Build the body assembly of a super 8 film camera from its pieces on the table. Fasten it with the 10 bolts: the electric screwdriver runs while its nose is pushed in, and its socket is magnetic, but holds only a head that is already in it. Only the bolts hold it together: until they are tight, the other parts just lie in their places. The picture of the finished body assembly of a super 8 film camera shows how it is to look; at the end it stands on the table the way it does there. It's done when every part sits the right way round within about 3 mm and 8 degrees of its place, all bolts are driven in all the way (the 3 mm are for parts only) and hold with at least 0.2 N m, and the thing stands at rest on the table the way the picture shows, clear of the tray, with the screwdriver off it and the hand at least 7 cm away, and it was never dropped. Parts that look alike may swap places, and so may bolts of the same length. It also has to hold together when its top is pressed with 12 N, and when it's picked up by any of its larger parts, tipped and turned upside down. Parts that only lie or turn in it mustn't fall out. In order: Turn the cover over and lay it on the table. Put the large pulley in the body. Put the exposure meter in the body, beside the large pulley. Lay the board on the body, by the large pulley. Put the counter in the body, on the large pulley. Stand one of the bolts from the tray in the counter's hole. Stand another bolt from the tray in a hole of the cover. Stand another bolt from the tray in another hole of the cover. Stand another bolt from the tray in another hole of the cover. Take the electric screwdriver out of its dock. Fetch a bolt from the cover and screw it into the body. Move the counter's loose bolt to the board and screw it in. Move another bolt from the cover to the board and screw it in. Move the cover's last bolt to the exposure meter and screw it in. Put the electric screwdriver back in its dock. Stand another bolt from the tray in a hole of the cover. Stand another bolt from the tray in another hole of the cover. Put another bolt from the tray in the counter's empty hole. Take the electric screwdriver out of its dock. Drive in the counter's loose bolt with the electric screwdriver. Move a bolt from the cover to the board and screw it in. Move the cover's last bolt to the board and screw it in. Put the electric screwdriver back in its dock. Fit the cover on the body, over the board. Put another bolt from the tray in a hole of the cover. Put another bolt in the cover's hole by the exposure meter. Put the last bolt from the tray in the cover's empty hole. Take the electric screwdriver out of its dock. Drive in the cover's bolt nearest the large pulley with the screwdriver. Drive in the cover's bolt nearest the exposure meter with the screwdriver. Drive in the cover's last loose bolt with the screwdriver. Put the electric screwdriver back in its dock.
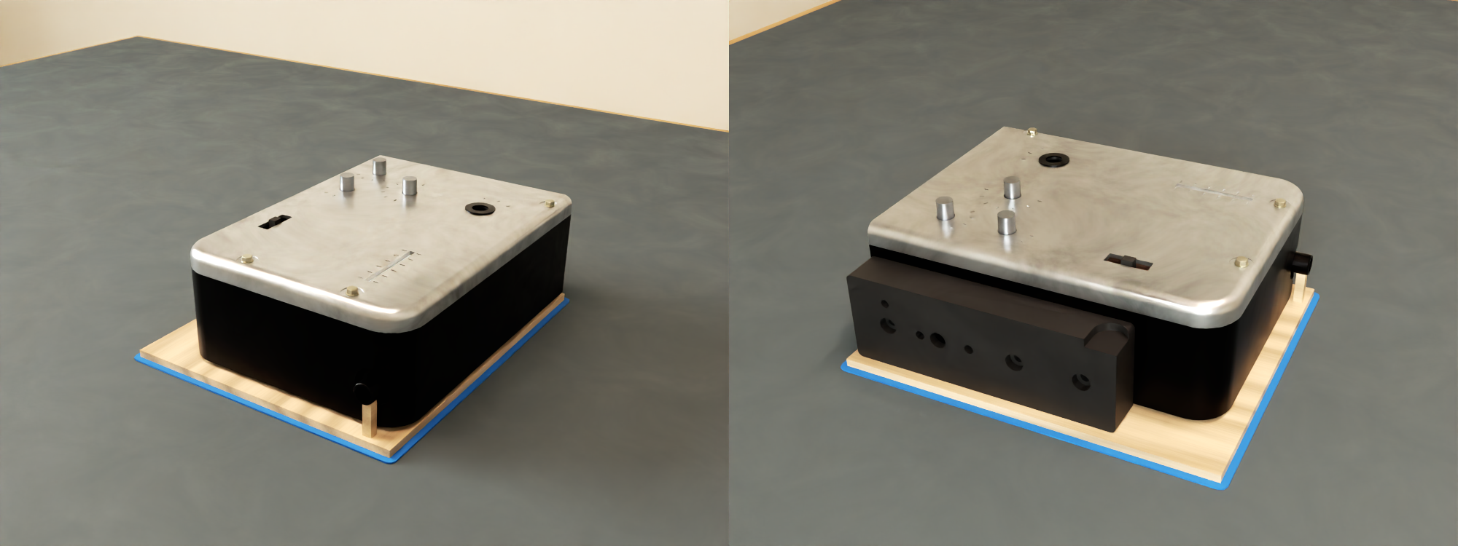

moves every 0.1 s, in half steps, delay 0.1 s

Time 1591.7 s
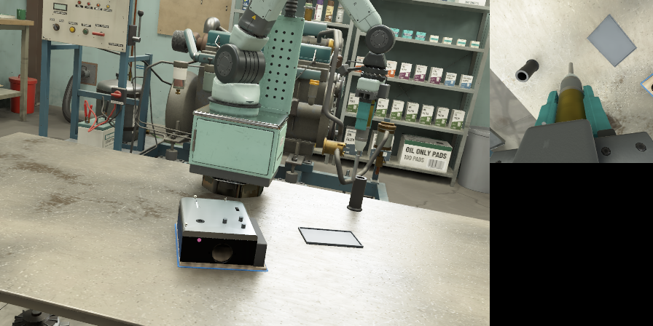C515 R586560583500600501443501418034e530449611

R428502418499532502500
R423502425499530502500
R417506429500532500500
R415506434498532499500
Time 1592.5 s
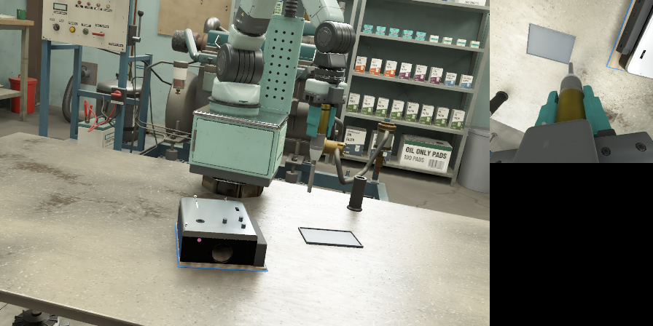C515 R551563556500600500413500451034e518448605

R400506460500532500500
R395506465500532500500
R397506472500532500500
R396506478500534500500
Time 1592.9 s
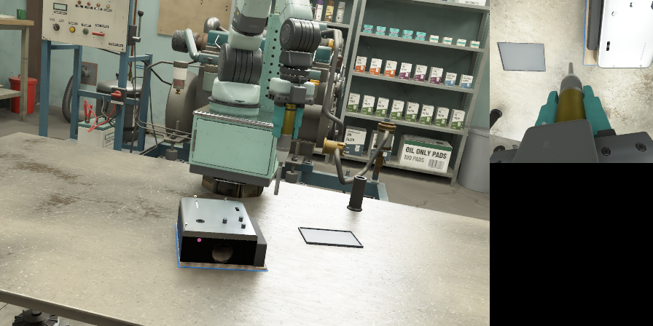C515 R529564548501600501404501474034e511448603

R400506486499532502500
R409506490499528502500
R424506494500522500500
R444506498500516500500
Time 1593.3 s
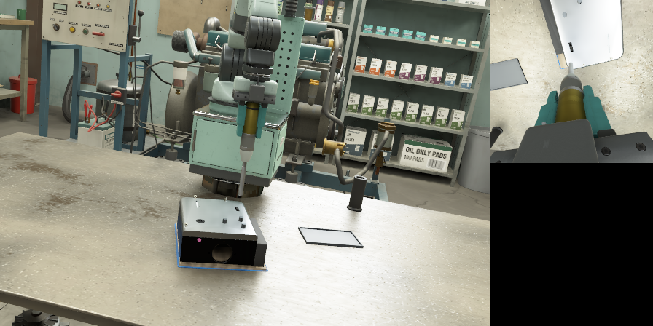C515 R509566546501600500400501495034e505448602

R469504502500510500500
R487502501
R496500500
hold
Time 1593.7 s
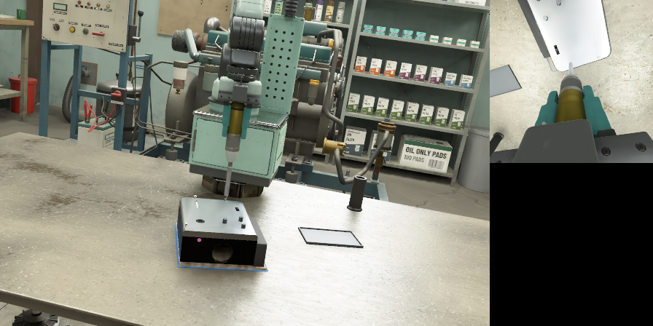C515 R505567546501600500400501499034e504449602

hold
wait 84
R500502504
R500504506
R501506509
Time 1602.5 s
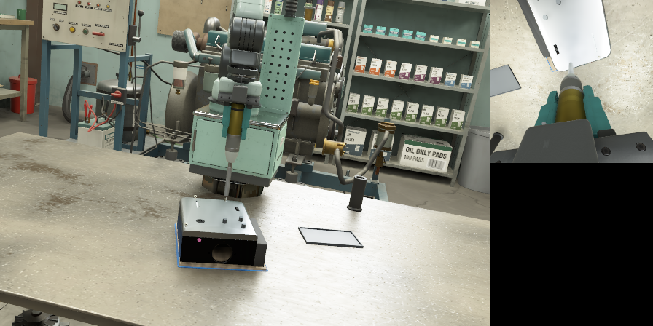C515 R505568547501600500400501499034e504449602

R500506511
R502506512
R500506506
R499506502
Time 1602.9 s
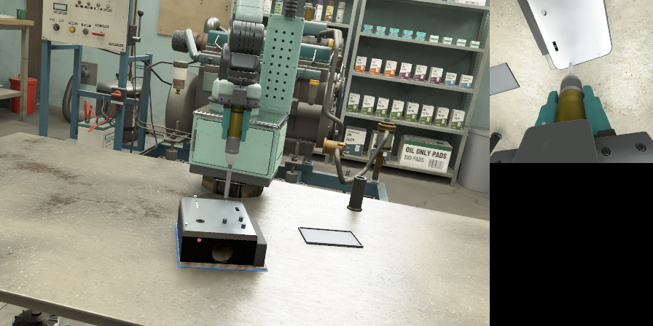C515 R505570548501600500400501499034e504449602

R499504502
R499508502
R499510502
R499510502
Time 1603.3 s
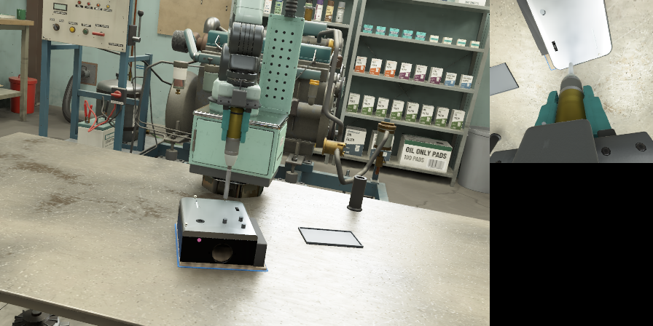C515 R505570548500600500400500499034e504449601

R501510503
R502510505
R501510503
hold
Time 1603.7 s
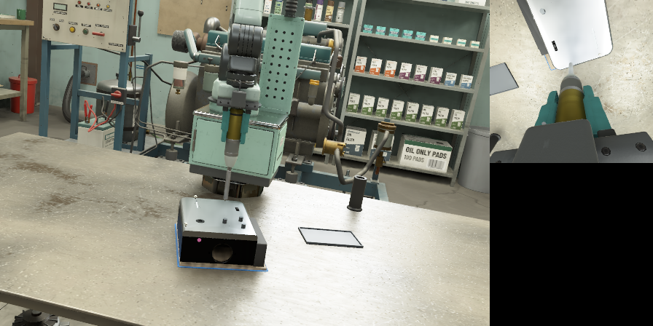C515 R505571549500600500400500499033e504449601

R501508503
hold
R501508503
hold
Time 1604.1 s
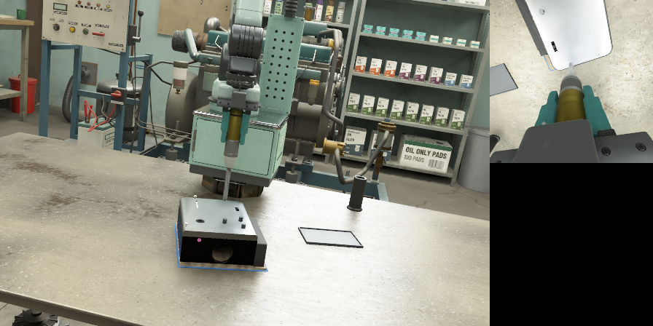C515 R505571549500600500400500499034e504449601

hold
hold
R499508502
hold
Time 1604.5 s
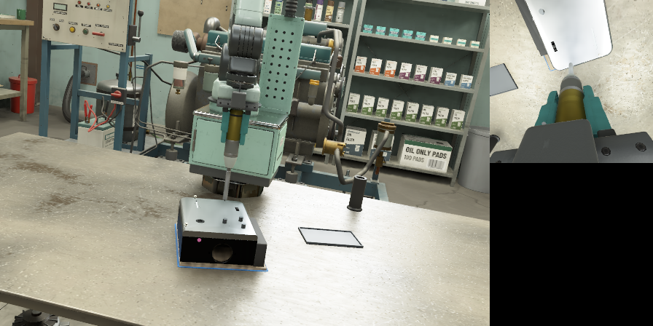C515 R505571549501600500400501499034e504449600

R502508501
hold
R501508503
hold
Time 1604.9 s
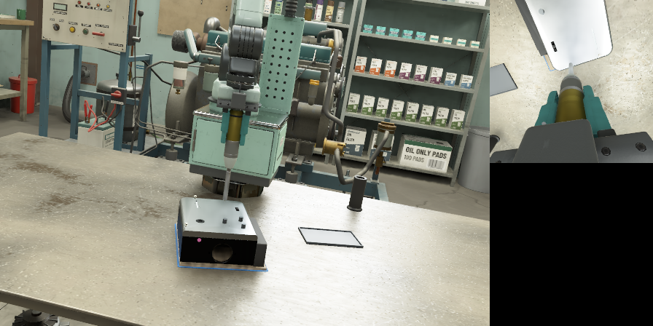C515 R505572549500600500400500499034e504449600

R501508503
hold
hold
R501508503
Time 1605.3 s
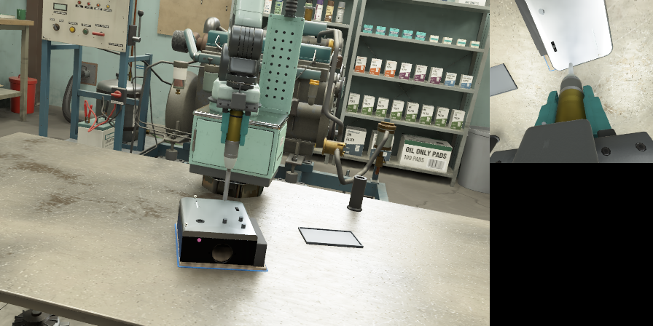C515 R505572549500600500400500499034e504449600

hold
R501508503
hold
R501510503
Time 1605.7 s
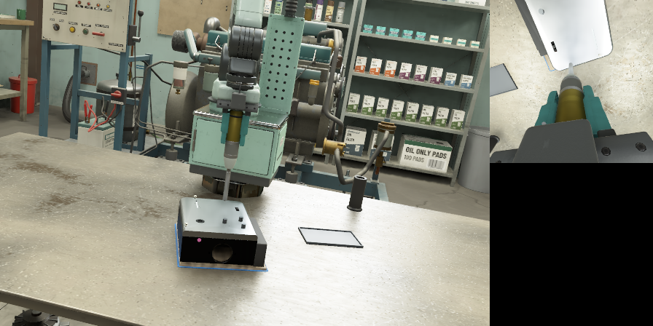C515 R505572549500600500400500499034e504449600

hold
R500498500500500500500
hold
hold
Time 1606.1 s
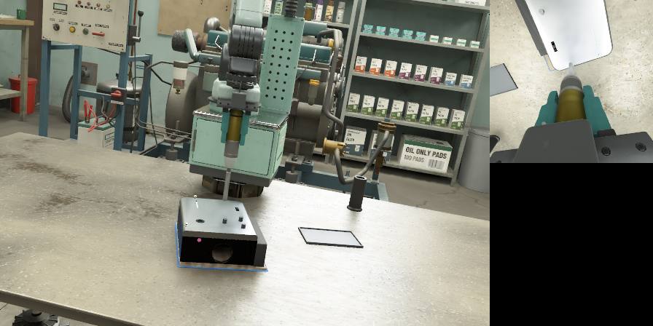C515 R505571549500600500400500499034e504449601

R500504500500500500500
hold
hold
hold
hold
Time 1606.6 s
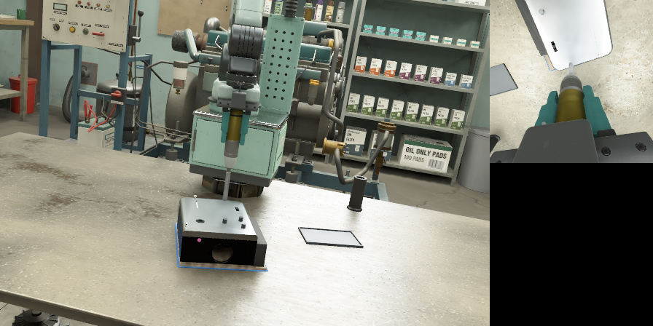C515 R505571549500600500400500499034e504449600

hold
hold
R501504503
R499506502
R499510502
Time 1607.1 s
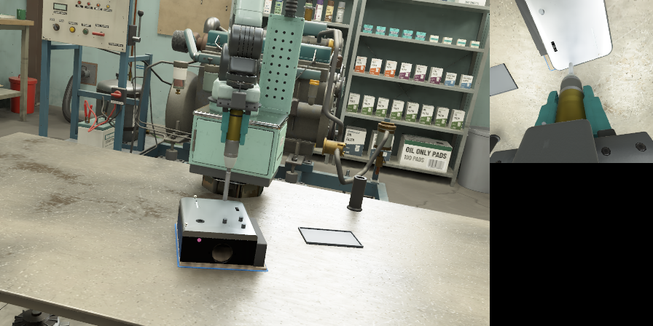C515 R505571549500600500400500499034e504449600

R500510500
hold
R500506500
R500506500
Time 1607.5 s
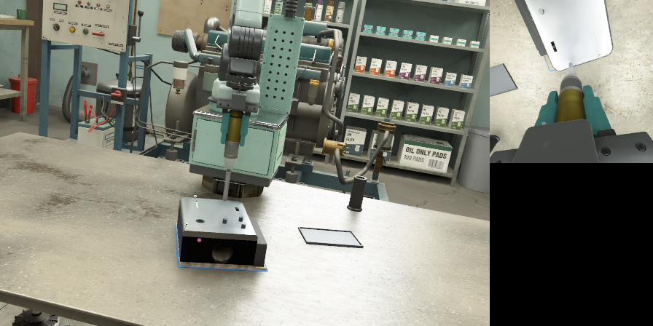C515 R505572549500600500400500499034e504450600

R502506501
R502506501500500500500
R503506503
hold
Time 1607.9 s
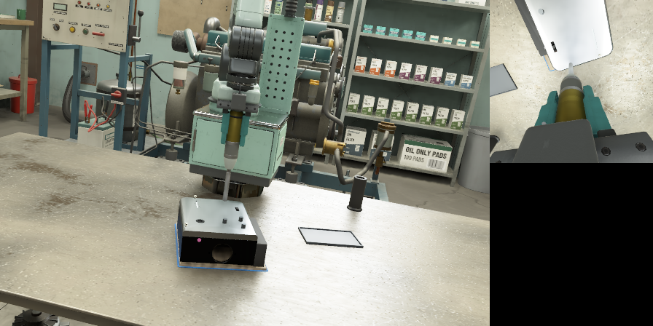C515 R505572549500600500400500499034e504450600

hold
R498506504
hold
hold
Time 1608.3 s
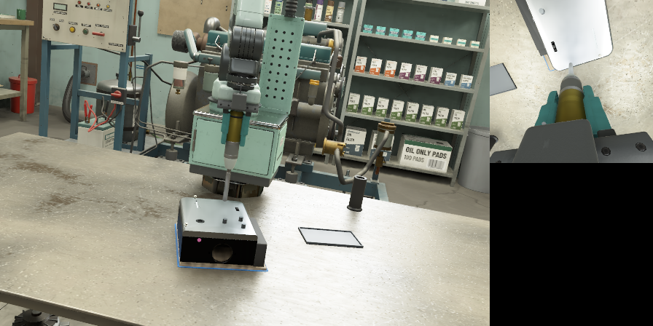C515 R505572549500600500400500499034e504449600

R499506502
hold
R497504501
hold
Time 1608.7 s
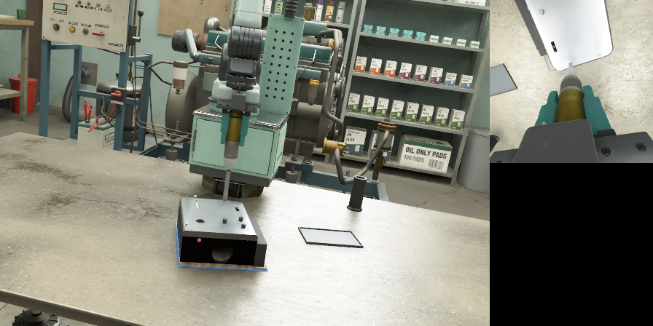C515 R505572549501600500400500499034e504449600

R500506500
hold
hold
R502504501
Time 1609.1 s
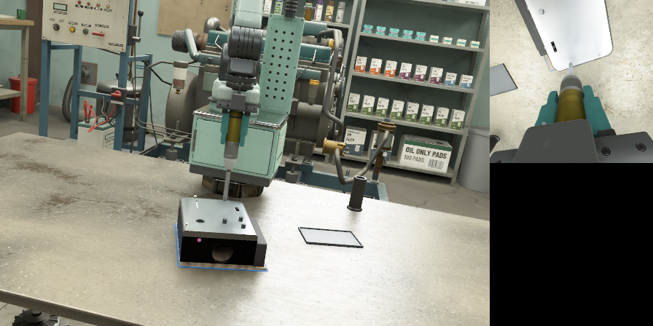C515 R505572549500600500400500499034e504450600

hold
R501504503
hold
R499506502
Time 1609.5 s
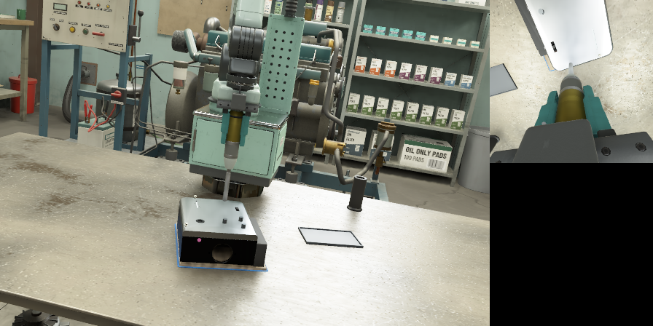C515 R505572549500600500400500499034e504449600

hold
hold
hold
hold
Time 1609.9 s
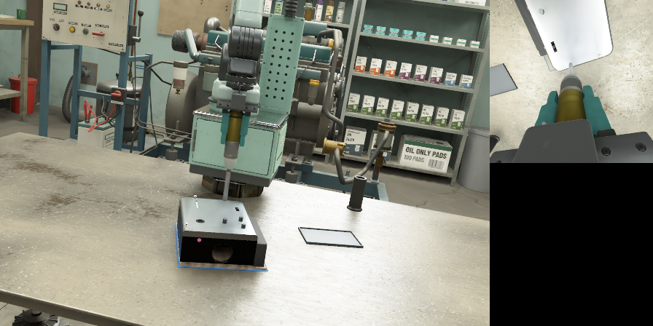C515 R505572549500600500400500499034e504450600

hold
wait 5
R499504502
R500502500
R500496500
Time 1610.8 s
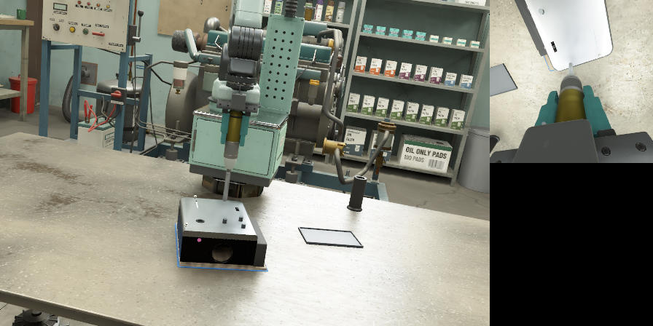C515 R505572549500600500400500499034e504449600

R500488500
R494482500
R486472496
R475474492
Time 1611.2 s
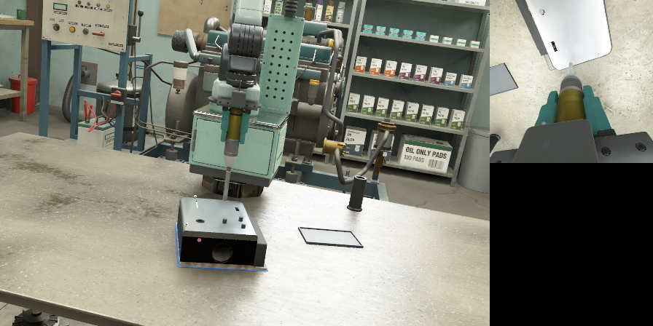C515 R504569548500600500400500499034e503448602

R466480488
R456488486
R448494485
R449500487
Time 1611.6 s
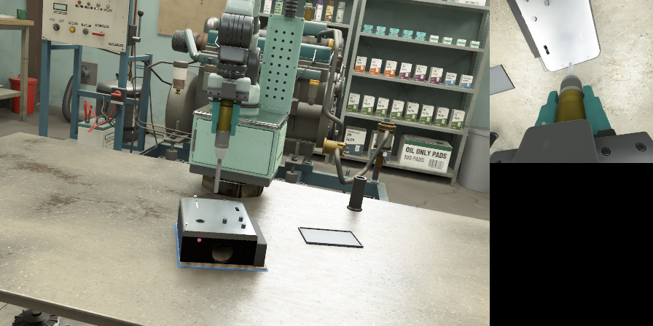C515 R496566546500600500400500499034e500449602

R457504489
R471504492
R482504497
hold
